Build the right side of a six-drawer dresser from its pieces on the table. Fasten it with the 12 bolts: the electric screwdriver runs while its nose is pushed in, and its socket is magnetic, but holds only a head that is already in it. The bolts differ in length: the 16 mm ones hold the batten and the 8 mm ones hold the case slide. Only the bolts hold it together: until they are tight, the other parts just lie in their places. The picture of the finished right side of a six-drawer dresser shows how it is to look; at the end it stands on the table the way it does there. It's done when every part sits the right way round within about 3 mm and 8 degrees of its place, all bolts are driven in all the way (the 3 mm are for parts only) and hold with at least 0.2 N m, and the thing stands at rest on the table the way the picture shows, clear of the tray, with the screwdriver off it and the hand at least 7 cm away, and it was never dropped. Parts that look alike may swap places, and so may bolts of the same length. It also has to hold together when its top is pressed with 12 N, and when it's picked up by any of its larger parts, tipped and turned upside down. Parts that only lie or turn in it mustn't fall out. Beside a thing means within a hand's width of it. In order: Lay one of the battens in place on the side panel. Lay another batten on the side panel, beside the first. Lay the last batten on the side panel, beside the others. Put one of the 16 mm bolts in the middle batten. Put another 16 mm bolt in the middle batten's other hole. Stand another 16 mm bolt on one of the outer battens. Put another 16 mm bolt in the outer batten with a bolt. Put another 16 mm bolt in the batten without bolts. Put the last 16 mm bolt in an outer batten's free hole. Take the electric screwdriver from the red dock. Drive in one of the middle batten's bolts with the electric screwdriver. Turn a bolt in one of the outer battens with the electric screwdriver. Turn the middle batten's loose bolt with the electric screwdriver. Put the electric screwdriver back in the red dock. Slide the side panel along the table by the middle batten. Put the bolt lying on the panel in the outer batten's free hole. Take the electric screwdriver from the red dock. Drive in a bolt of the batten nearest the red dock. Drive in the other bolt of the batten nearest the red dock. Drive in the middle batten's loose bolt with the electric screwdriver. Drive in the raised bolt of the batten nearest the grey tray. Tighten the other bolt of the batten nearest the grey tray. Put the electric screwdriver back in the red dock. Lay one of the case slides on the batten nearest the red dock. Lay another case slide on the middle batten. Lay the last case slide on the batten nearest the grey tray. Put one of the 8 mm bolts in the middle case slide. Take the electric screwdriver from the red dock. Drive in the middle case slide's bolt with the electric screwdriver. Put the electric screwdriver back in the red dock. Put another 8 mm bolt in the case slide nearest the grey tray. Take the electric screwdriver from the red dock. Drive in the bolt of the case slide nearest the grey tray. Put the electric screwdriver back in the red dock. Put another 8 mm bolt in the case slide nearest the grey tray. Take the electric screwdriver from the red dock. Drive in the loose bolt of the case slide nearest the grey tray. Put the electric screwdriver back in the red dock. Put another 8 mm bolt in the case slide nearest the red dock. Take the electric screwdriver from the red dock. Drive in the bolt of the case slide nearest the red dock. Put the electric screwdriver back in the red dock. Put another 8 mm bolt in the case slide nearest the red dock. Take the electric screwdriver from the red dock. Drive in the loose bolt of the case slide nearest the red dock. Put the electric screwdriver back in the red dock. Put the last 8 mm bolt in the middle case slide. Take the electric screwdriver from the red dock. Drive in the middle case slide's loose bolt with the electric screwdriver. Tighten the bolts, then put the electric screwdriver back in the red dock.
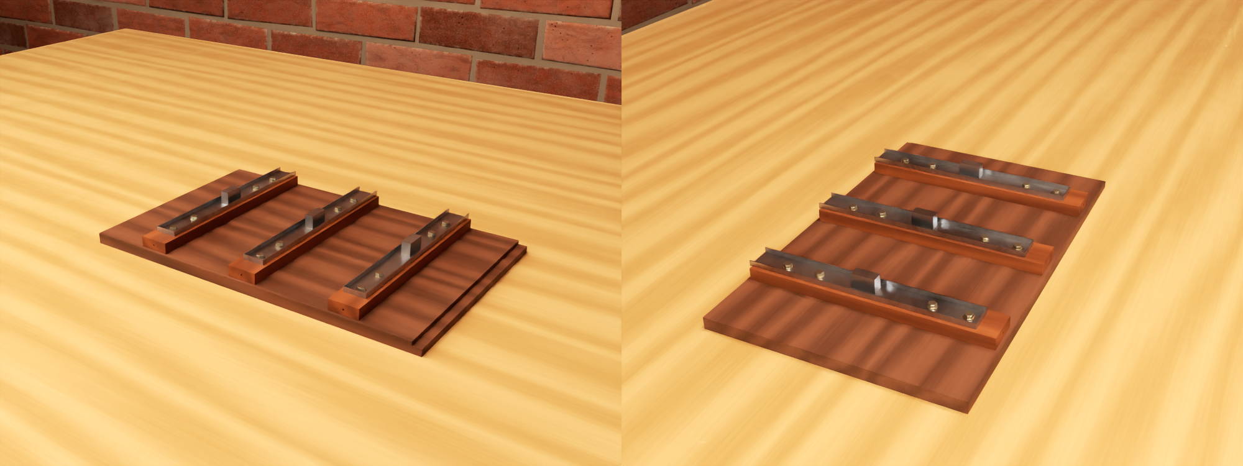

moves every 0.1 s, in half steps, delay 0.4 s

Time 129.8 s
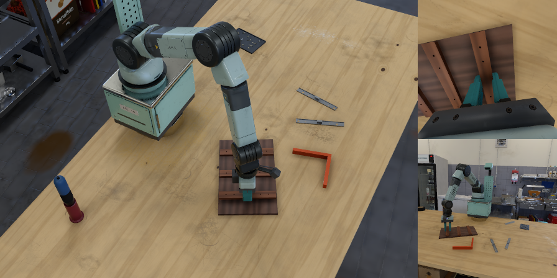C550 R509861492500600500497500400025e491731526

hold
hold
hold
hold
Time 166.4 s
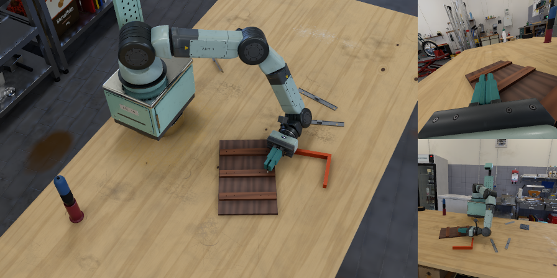C550 R527854514449507414414501551005e518780581

hold
hold
hold
hold
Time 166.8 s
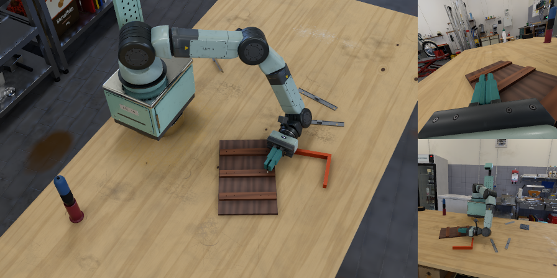C550 R527854514449507414414501551005e518780582

hold
R500502500
hold
R500504500
R500504500
R500504500
R500504500
hold
R500504500
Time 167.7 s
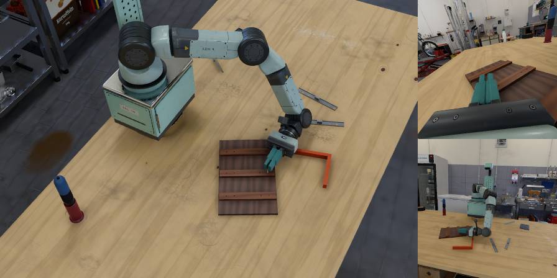C550 R527854514449507414414501551005e518781581

hold
R500504500
hold
R500504500
